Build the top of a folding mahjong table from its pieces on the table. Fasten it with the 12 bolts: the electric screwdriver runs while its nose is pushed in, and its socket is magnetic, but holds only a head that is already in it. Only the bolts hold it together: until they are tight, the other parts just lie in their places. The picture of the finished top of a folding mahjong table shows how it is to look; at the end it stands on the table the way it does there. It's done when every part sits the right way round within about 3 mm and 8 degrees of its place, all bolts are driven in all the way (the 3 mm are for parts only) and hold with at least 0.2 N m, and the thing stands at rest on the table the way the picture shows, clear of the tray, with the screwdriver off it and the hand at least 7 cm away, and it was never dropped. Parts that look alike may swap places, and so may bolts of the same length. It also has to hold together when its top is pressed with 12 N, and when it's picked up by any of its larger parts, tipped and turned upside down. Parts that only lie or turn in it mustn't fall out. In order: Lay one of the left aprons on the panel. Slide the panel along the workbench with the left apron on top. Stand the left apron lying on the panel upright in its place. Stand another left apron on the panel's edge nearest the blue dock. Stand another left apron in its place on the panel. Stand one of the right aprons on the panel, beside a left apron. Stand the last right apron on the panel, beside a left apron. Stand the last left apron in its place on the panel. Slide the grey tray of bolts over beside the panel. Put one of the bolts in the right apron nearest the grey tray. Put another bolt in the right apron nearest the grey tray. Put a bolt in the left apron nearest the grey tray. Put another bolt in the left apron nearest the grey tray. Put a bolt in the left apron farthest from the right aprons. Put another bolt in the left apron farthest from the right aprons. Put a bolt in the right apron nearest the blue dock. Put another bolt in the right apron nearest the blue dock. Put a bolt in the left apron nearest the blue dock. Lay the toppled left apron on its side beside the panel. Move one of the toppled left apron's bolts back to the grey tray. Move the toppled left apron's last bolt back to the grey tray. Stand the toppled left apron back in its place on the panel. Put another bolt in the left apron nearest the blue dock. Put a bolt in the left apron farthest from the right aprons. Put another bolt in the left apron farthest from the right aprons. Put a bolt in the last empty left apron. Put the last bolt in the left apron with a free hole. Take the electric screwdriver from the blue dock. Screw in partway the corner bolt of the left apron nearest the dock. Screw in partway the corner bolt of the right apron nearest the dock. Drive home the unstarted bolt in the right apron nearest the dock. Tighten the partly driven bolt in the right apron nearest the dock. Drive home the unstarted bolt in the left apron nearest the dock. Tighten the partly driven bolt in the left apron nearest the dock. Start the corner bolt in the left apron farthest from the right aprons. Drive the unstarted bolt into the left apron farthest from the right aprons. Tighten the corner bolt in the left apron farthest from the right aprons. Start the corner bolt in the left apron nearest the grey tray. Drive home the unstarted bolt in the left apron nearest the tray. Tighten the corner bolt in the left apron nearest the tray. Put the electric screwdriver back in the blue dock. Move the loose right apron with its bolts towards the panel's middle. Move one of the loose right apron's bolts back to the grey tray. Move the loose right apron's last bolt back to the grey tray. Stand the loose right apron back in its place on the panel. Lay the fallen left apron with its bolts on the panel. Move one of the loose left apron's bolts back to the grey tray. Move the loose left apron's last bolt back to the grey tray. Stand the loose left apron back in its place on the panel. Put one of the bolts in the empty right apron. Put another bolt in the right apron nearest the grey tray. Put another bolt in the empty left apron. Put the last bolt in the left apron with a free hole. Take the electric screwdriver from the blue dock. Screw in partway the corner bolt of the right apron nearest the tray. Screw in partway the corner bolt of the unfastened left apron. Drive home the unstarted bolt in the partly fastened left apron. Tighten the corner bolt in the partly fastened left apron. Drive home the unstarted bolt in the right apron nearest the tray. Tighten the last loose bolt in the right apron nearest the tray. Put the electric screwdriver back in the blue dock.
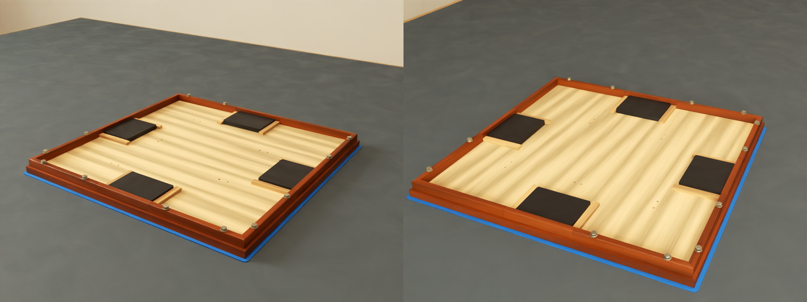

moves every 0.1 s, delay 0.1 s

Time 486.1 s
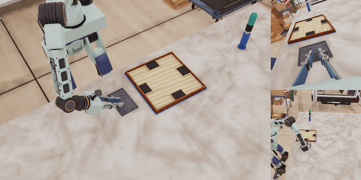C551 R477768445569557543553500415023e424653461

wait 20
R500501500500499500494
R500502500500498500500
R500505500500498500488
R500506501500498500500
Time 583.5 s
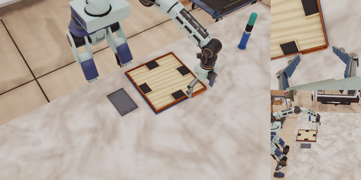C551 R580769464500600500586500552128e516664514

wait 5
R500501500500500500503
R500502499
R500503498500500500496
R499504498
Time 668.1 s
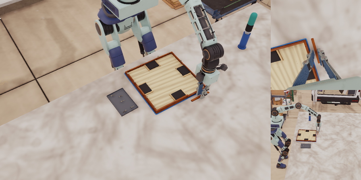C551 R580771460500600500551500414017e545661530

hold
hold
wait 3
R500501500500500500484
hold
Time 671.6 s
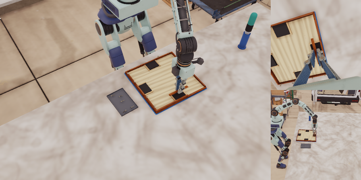C551 R552761461500600500551500414009e533641531

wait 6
R500501500
R500503500
R500507500
R499511500
R499512500
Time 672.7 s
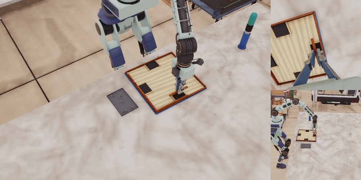C551 R552763461500600500551500414009e533642531

R500510500
R500507500
R500504500
R500502500
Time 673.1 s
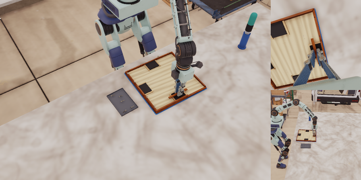C551 R552767461500600500551500414009e534645529

hold
hold
hold
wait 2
R500500500500500500514
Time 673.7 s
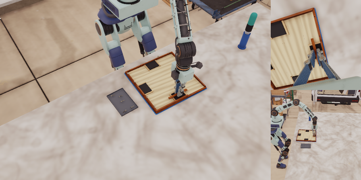C551 R552768461500600500551500414009e534645529

R500500500500500500509
hold
hold
R500500500
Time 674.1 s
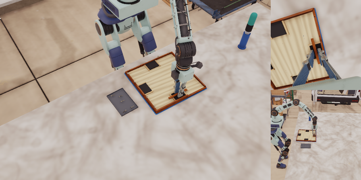C551 R552768461500600500551500414018e534645529

R500497500
R500494500500500500504
R500490500500503500500
R500488500500508500517
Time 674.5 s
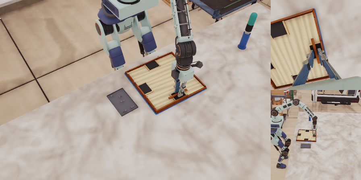C551 R552766461500600500551500414023e533643530

R500490499500517500500
R501494499500525500525
R501499499500532501500
R501502499500536501530
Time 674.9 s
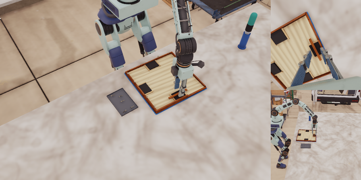C551 R552762461500600500529500404047e535642532

R501503498500538501500
R500504498500538501529
R501504499500538500500
R501504499500538500530
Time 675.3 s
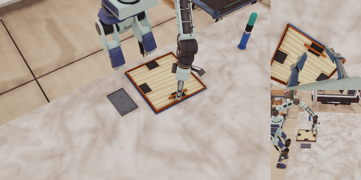C551 R552764460498600501467500406094e541647533

R501503499500537501500
R501504498500535501520
R501507499500529500500
R500509499500520500500
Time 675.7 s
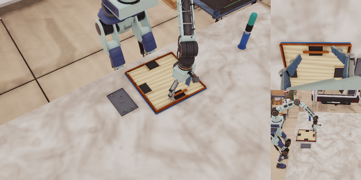C551 R553765460498600502427500432126e544650534

R500508500500511500500
R501505500500504500500
R500503500500501500500
R500502500500500500504
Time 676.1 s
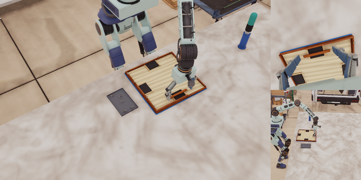C551 R553768460498600502414500448127e545653533

hold
hold
R500500500500500500497
hold
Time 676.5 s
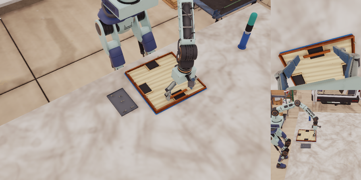C551 R553769460499600502414500448131e545653533

hold
hold
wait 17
R500500500500500500503
R500501500500500500503
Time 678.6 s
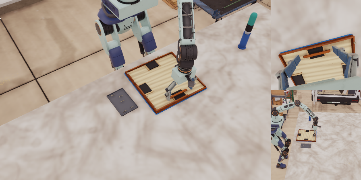C551 R553769460499600502414500448128e545653533

R500502500500500500494
R500505500
R500507500500500500490
R500506500
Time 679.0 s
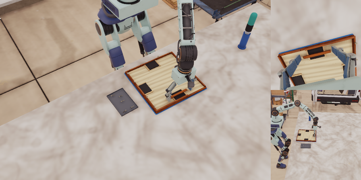C551 R553771460498600502414500448121e545655533

R500504499
hold
hold
hold
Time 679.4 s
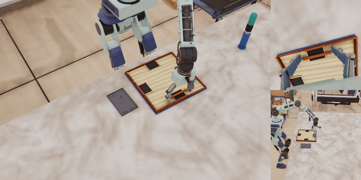C551 R553772460498600502414500448121e545655532

hold
R500500500500500500483
hold
hold
hold
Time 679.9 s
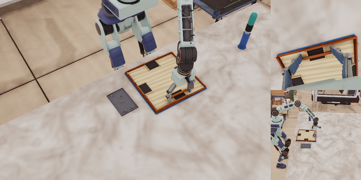C551 R553772460499600502414500448112e545655533

hold
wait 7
R500500501
R500498501
R500494500499500499500
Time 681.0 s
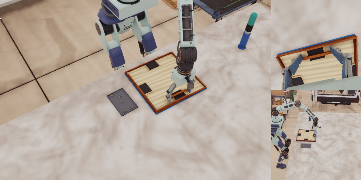C551 R553771460498600502414500448112e545655533

R500488499495500497500
R501484499489500494500
R501484500482500489500
R501486501480500488500
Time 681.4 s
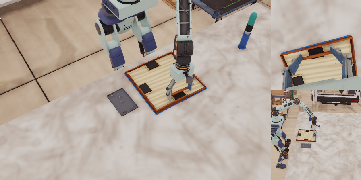C551 R554766460509599487414500448112e542642538

R498491501485500492500
R499496500492500495500
R501499499495500496500
R500499499494500496500
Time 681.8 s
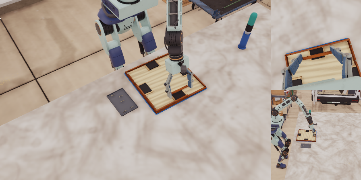C551 R553763460517594472414500448112e535633539

R499500500494500496500
R499501501494500496500
R499500501494500497500
R498505504495500497500
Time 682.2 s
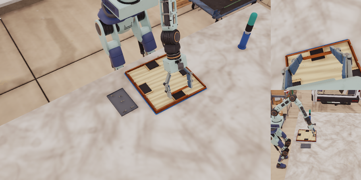C551 R553764460522590462414499449112e520628533

R499503503495500496500
R500497499493500495500e420515472
R500493497489499493500
R503495497485499491500
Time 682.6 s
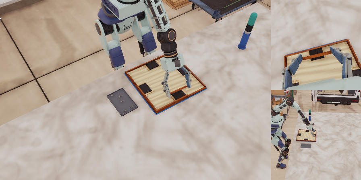C551 R552764461526585454414499449112e497631525

R503496497484500489500e431547482
R503499499483500488500
R501503500479499486500
R501506501476499484500
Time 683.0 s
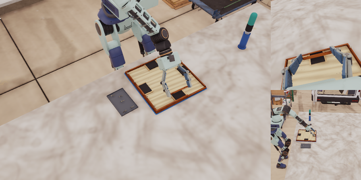C551 R552763460537567436414499449112e469649517

R501510502477499485500
R502513503482499489500
R502515504489500493500
R502513504495500497500
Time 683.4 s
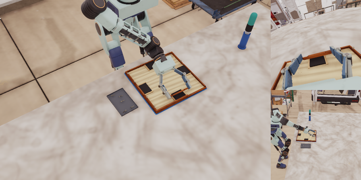C551 R552766460547538420414500449112e453680515

R501509502499499499500
hold
hold
hold
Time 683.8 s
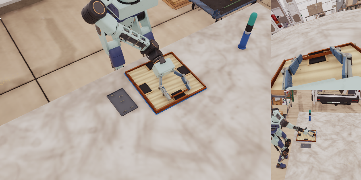C551 R553769460548535420414500448112e452688515

hold
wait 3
R500500500500500500514
R500500500500500500510
hold
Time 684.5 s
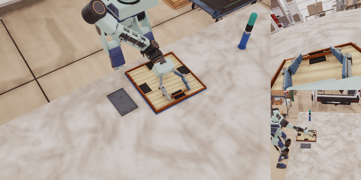C551 R553769460548535420414500448122e452687515

hold
hold
R500499500
R500496500
R501491499501499501503
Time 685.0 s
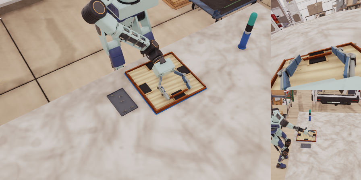C551 R553769460548535420414500448122e452687515

R501486498502497502490
R503484495505492504500
R506483492509485506478
R508485490513479510500
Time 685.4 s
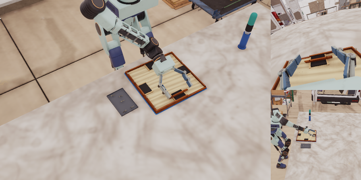C551 R554763459554541426419499441122e451672516

R508489490515474514466
R508492491515472517500
R506494493513471519479
R504496496511471521500
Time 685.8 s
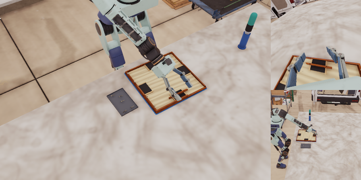C551 R557758455564566460447499415085e459652518

R501498499509471521485e540488492
R500498502506472522500
R497501504504472523486e544500491
R497501507501472523500
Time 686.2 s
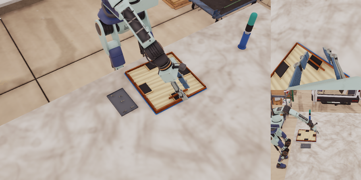C551 R558757454549587493488499401060e477649515

R493503508499471524488
R492506510497472523500
R492509512495473521493
R492512511494477517500e526496503
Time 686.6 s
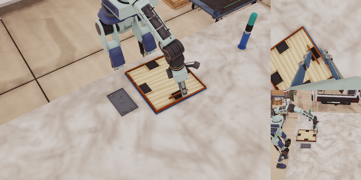C551 R555758457518598505530500405037e494648514

R493513509494482513500
R495512506496490508500
R499509503498495504500
R500505501
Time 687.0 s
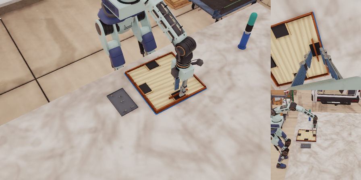C551 R552763460501600500550500414034e500647515

hold
hold
hold
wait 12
R500501500500500500492
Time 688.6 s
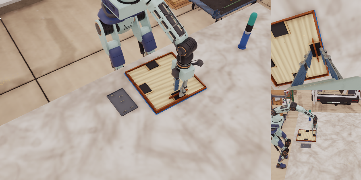C551 R552764461500600500552500414034e501648515

R500503501
R500505501500501500483
R500507501
R500507501500500500496
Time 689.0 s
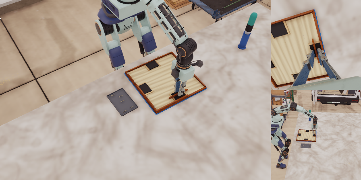C551 R552765461500600500551500414016e501648515

R500506500500500500500
hold
R501501500
hold
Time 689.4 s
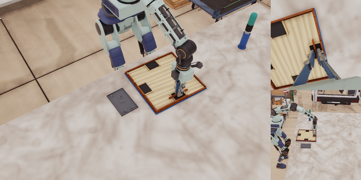C551 R552767461500600500551500414012e501649515

R500500500
hold
R499500500500500500488
R500500500
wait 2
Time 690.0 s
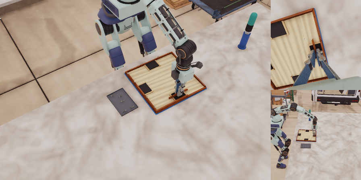C551 R552767461500600500551500414006e501649515

hold
hold
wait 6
R500499500
R500497500
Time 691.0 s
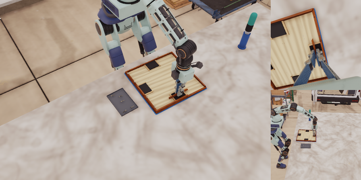C551 R552767461500600500551500414005e501649515

R501493500
R505488501
R511484502
R523485505
